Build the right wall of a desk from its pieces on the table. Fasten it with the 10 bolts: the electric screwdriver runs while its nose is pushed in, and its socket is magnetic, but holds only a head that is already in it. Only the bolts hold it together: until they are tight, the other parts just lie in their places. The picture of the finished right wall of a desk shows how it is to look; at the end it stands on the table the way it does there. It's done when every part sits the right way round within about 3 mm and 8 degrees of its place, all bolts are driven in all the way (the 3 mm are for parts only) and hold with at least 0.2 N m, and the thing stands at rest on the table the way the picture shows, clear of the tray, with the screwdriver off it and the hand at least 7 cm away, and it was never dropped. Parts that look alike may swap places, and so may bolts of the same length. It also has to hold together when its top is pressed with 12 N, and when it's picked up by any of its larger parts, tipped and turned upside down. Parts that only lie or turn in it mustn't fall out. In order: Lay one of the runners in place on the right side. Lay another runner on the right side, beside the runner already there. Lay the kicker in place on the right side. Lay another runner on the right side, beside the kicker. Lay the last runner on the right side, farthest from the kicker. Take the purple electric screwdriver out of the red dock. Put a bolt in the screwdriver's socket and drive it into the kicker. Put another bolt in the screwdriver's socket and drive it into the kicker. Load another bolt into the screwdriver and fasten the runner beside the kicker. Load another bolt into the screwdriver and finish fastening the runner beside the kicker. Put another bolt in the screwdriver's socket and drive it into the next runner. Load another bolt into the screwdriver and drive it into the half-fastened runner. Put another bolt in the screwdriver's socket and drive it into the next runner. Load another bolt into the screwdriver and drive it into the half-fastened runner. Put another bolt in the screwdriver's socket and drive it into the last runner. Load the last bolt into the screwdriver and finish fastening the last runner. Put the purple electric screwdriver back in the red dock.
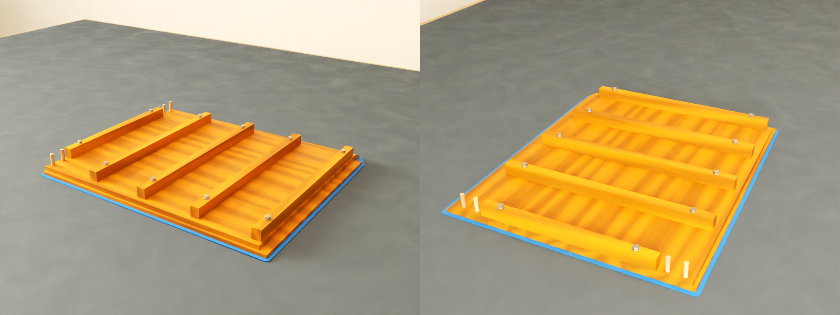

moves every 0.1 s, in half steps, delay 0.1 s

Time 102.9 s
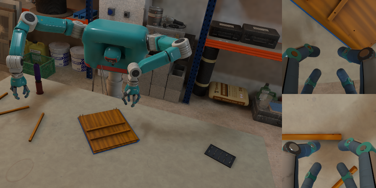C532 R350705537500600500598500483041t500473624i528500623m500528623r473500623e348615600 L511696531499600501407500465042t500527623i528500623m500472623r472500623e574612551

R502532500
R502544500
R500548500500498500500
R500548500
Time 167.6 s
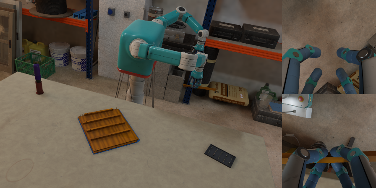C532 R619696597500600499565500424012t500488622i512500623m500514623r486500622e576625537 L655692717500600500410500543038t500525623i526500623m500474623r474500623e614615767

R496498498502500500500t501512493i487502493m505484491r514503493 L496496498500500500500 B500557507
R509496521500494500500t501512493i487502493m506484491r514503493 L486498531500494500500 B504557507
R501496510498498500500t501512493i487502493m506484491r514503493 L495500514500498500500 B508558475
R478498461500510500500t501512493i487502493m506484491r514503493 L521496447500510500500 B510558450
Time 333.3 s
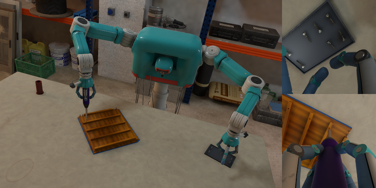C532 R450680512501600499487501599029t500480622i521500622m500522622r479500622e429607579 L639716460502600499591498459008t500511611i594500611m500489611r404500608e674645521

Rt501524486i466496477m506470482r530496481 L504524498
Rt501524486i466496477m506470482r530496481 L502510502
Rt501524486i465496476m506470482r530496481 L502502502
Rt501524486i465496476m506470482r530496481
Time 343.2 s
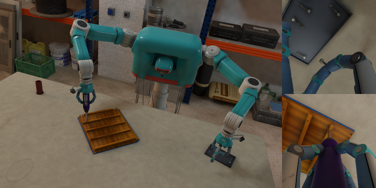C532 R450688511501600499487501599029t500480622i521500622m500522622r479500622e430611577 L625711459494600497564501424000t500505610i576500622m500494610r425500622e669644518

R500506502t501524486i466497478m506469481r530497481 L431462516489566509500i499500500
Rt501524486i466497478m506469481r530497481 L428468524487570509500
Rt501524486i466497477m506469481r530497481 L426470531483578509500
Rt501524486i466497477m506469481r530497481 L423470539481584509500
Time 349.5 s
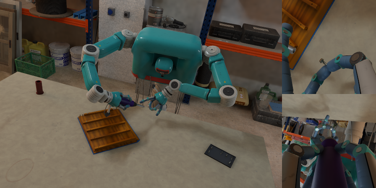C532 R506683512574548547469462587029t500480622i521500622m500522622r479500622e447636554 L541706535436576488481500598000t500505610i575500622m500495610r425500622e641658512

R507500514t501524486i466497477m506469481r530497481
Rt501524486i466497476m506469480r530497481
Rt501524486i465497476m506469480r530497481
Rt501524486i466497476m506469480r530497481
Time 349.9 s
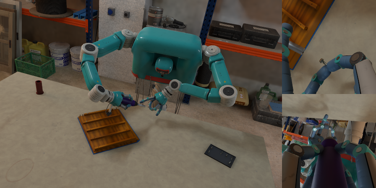C532 R507684514574548547469462587029t500480622i521500622m500522622r479500622e446635555 L541706535436576488481499598000t500505610i575500622m500495610r425500622e641658512

Rt501524486i466497477m506469481r530497481
Rt501524486i466498476m506469480r530497481
Rt501524486i466498476m506469480r530497481
Rt501524486i466498476m506469480r530497481
Rt501524486i466498476m506469480r530497481
Rt501524486i466498476m506469480r530497481
Rt501524486i466498476m506469480r530497481
Rt501524486i466498476m506469480r530497481
Rt501524486i466498476m506469480r530497481
Rt501524486i466498476m506469480r530497481
Rt501524486i466498476m506469480r530497481
Rt501524486i466498476m506469480r530497481
Rt501524486i466498476m506469480r530497481
Rt501524486i466498476m506469480r530497481
Rt501524486i466498476m506469480r530497481
Rt501524486i466498476m506469480r530497481
Rt501524486i466498476m506469480r530497481
Rt501524486i466498476m506469480r530497481
R500494502502502500500t501524486i466498476m506469480r530497481
R504492506504506504500t501524486i466498476m506469480r530497481
R507490512507512512500t501524486i466498476m506469480r530497481
R511486519513520519500t501524486i466498476m506469480r530497481
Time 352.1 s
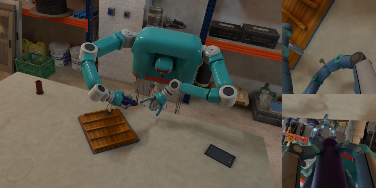C532 R508683515574550545475458587029t500480622i521500622m500522622r479500622e445634556 L541707535436576488481499598000t500505610i575500622m500495610r425500622e641658512

R513484523516528525500t501524486i466498476m506469480r530497481 Lm500508493
R514484525518530527500t501524486i466498476m506469480r530497481
R514484525518528527500t501524486i466498476m506469480r530497481 Lt500498499
R511488521515522521500t501524486i465498476m506469480r530497481
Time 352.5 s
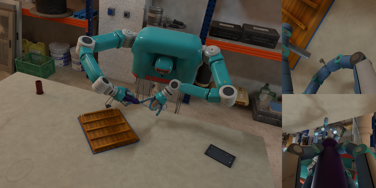C532 R511681520572559536503445583029t500480622i521500622m500522622r479500622e440625560 L541706535436576488481499598000t500505610i575500622m500495610r425500622e641658512

R509492515509516513500t501524486i465498476m506469480r530497481
R507494508t501524486i466498476m506469480r530497481
R506496504502502502500t501524486i466498476m506469480r530497481 L502494502
Rt501524486i466498476m506469480r530498481
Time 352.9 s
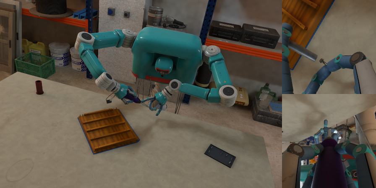C532 R512681521571562534513442580029t500480622i521500622m500522622r479500622e439622561 L541707535436576488481499598000t500505610i575500622m500495610r425500622e641658512

Rt501524486i465498476m506469480r530498481
Rt501524486i465498476m506469480r530498481
Rt501524486i466498476m506469480r530498481
Rt501524486i466498476m506469480r530498481
Rt501524486i465498476m506469480r530498482
Rt501524486i465498476m506469480r530498482
Rt501524486i466498476m506469480r530498482
Rt501524486i465498476m506469480r530498481
Rt501524486i465498476m506469480r530498482
Rt501524486i465498476m506469480r530498482
Rt501524486i465498476m506469480r530498481
Rt501524486i465498476m506469480r530498481
Rt501524486i465498476m506469480r530498481
Rt501524486i465498476m506469480r530498481
Rt501524486i465498476m506469480r530498482
R502496504t501524486i465498476m506469480r530498482
R504496504t501524486i465498476m506469480r530498482
R504496504t501524486i465498476m506469480r530498482
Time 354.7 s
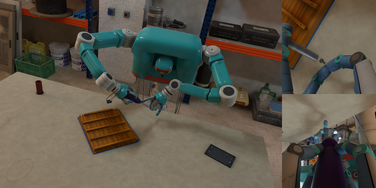C532 R513681522571562534513442580029t500480622i521500622m500522622r479500622e439622561 L541706535436576488481499598000t500505610i575500622m500495610r425500622e641658512

R504496504t501524486i465498476m506469480r530498482
R504498504t501524486i465498476m506469480r530498482
Rt501524486i465498476m506469480r530498482
R502496504t501524486i465498476m506469480r530498482
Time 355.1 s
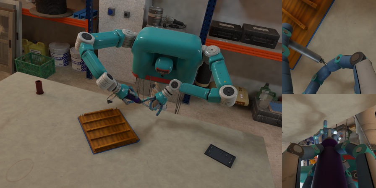C532 R514682522571562534513442580029t500480622i521500622m500522622r479500622e439623561 L541706535436576488481499598000t500505610i575500622m500495610r425500622e641658512

R502496504494494498500t501524486i465498476m506469480r530498482
R502496502484486493500t501524486i465498476m506469480r530498482
R502496502492494496500t501524486i465498475m506469480r530498481
R502496502512510505500t501524486i465498476m506469480r530498482
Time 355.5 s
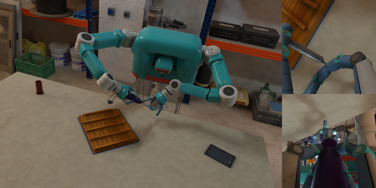C532 R514682522571562534506446584029t500480622i521500622m500522622r479500622e439624561 L541706535436576488481499598000t500505611i575500622m500495610r425500622e641658512

R502496502521518511500t501524486i466498476m506469480r530498482
R502494502519518511500t501524486i465498476m506469480r530498482
R502494502508506504500t501524486i465498476m506469480r530498482
R500496502490492495500t501524486i465498476m506469480r530498482
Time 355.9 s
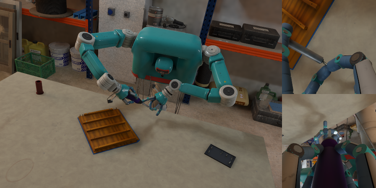C532 R514682522571562534519437575029t500480622i521500622m500522622r479500622e440622561 L541706535436576488481499598000t500505610i575500622m500495610r425500622e641658512

R500496502486488493500t501524486i465498476m506469480r530498482
R502494502492494496500t501524486i465498476m506469480r530498482
R502494502t501524486i465498476m506469480r530498482 L500496502498500500500
Rt501524486i466498476m506469480r530498481
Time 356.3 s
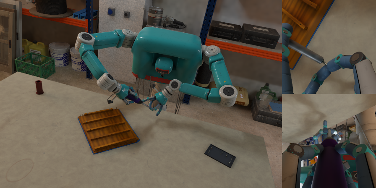C532 R514682522571562534512442580029t500480622i521500622m500522622r479500622e439623561 L541706535436576488481500598000t500505611i575500622m500495610r425500622e641658512

Rt501524486i466498476m506469480r530498481 L500496502
Rt501524486i465498476m506469480r530498482
Rt501524486i465498476m506469480r530498482
Rt501524486i465498476m506469480r530498482
Rt501524486i466498476m506469480r530498481
Rt501524486i466498476m506469480r530498481
Rt501524486i465498476m506469480r530498482
Rt501524486i465498476m506469480r529498482
Rt501524486i465498476m506469480r530498482
Rt501524486i466498476m506469480r530498482
Rt501524486i466498476m506469480r530498482
Rt501524486i465498476m506469480r530498482
Rt501524486i465498476m506469480r529498482
Rt501524486i465498476m506469480r529498482
Rt501524486i466498476m506469480r530498482
Rt501524486i465498476m506469480r530498482
Rt501524486i465498476m506469480r529498482
Rt501524486i465498476m506469480r529498482
Rt501524486i466498476m506469480r529498482
Rt501524486i465498476m506469480r530498482
Rt501524486i465498476m506469480r529498482
Rt501524486i465498476m506469480r529498482
Rt501524486i466498476m506469480r529498482
Rt501524486i465498476m506469480r529498482
Rt501524486i465498476m506469480r529498482
Rt501524486i465498476m506469480r529498482
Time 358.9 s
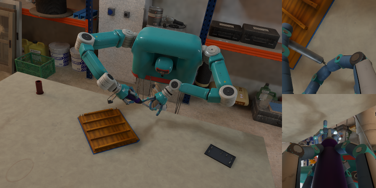C532 R514682522571562534512442580029t500480622i521500622m500522622r479500622e439623561 L541706535436576487481500598000t500505611i575500622m500495610r425500622e641658512

Rt501524486i465498476m506469480r529498482
Rt501524486i465498476m506469480r529498482
Rt501524486i465498476m506469480r529498482
Rt501524486i465498476m506469480r529498482
Rt501524486i465498476m506469480r529498482
Rt501523486i465498476m506469480r529498482 L500498502
Rt501523486i465498476m506469480r529498482 Lt500499499m500503497
Rt501524486i466498476m506469480r529498482 Lt500501500m500499500
Rt501524486i466498476m506469480r529498482 Lt500502500m500498500
Rt501524486i465498476m506469480r529498482 Lt500503500m500497500
Rt501523487i465498476m506469480r529498482 Lt500504500m500495500
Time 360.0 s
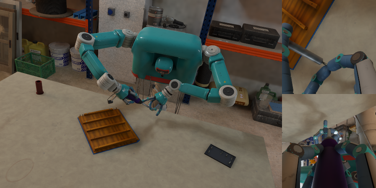C532 R514682522571562534513442580029t500480622i521500622m500522622r479500622e439623561 L541707535436576487481500598001t500507610i575500622m500493610r425500622e641658512

Rt501523486i465498476m506469480r529498482 Lt500506500i508500496m500495500r492500496
Rt501524486i465498476m506469480r529498482 Li512500494m500496501r486500493
Rt501524486i465498476m506469480r529498482 Li512500493r487500493
Rt501524486i465498476m506469480r529498482 Li511500493r488500492
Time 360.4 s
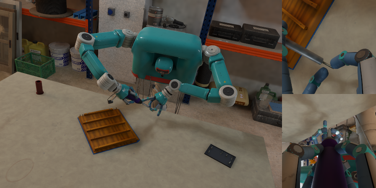C532 R514682522571562534512442580029t500480622i521500622m500522622r479500622e439623561 L541707535436576487481500598011t500513611i585500617m500488611r413500616e641658512

Rt501524486i465498476m506469480r529498482 Li510500493r491500493
R498492502t501524486i465498476m506469480r529498482 Li510500492m500499500
R492488500t501524486i465498476m506469480r529498482 Lt500500501i508500493
R484482493t501524486i465498476m506469480r529498482 Li503500497r498500498
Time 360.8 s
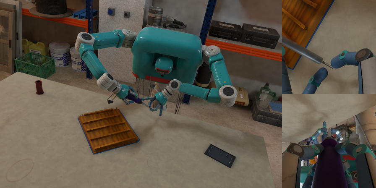C532 R513681522571562534512442580029t500480622i521500622m500522622r479500622e439623562 L541707535436576487481500598012t500513611i595500609m500488611r405500610e641658512

R479476487t501524486i465498476m506469480r529498482
R478472475t501524486i465498476m506469480r529498482
R478474461t501524486i465498476m506469480r529498482
R482478467494496506500t501524486i465498476m506469480r529498482
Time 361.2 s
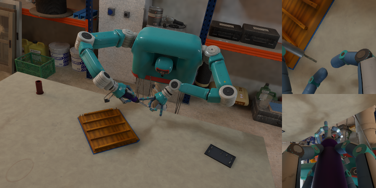C532 R509677516571562534512442580029t500480622i521500622m500522622r479500622e440622560 L541707535436576487481500598012t500513611i594500610m500487611r404500608e641658512

R483480485485492513500t501524486i465498476m507469480r529498482e508470495 L502498502t500498500i502500498m500501500
R482482507477488521500t501524486i465498476m507469480r529498482 L516504507502498500500t500498498m500503498r501500501
R478486525470484526500t501524486i465498476m507469480r529498482 L531512512506494500500t500496497i499500500m500506496r504500503
R478494535468482530500t501524486i465498476m507469480r529498482 L548500499518478497500t500495497i496500503m500507496r505500504
